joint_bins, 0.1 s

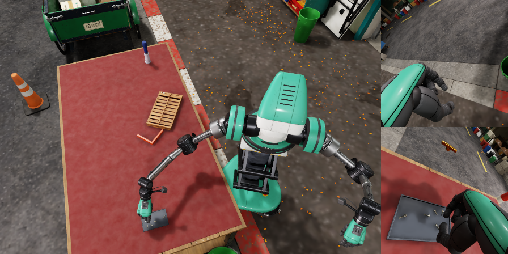R joints 41 54 -3 57 69 -65 -36, 572 -586 55, 3 1 -100, 99 13 4, 3, tips 17 34 107, 18 60 108, 6 43 74, -10 40 66, -22 39 60. L joints 55 61 -15 104 70 -89 7, 542 350 261, 0 -1 -100, -96 26 0, 14, tips 15 -26 124, 15 -67 126, 6 -43 75, -10 -40 66, -21 -39 59. Torso joints 201. Base. Camera 950 -244 1579, -55 -13 -83, -21 98 -2

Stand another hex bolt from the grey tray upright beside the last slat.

133 126 126 123 126 128 126 7 128 128 128 128 128 128 128 128 128 128 128 128 128 128 128 128 128 128 128 128 128 128 38 128 128 128 128 128 128 128 128 128 128 128 128 128 128 128 128 128 128 128
